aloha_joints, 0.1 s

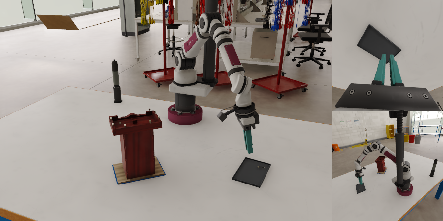R joints -43 44 88 1 53 -98, 313 355 80, -9 17 -98, -89 -45 0, 10. Camera 1274 463 649, -83 -37 -41, -40 92 -2
[-0.752, 0.771, 1.537, 0.017, 0.929, -1.707, 0.13]

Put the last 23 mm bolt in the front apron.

[-0.736, 0.862, 1.522, 0.304, 0.833, -1.876, 0.12]
